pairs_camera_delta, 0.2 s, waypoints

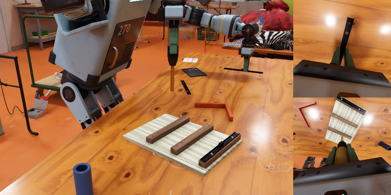R 79 -146 834, 2 93 37, -10 37 -92, 32. L 534 -154 1528, 2 93 37, -49 33 -81, 15. Base. Camera 471, -2 -93 -37

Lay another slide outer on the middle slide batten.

R: position x=+0 y=-1 z=+0 grip=-32 | L: position x=-8 y=-32 z=-29 rotation rx=-0.3 ry=-3.4 rz=-0.9 grip=-15 | base forward=+0 left=+0 turn_left=+0.0
